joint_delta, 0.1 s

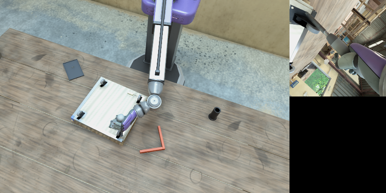R joints -15 76 281 -90 -54 5, 912 20 193, 22 -97 -5, 96 23 -19, 0, tips 35 65 102, 18 32 74, 6 29 74, -8 26 69, -20 27 69. Torso joints 690. Base. Camera 1275 283 1107, -51 -14 -85, -35 94 5

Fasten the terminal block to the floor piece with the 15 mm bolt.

R498507498510499490501t499501499i501500498m500500501r500503484l502500482 B500500500
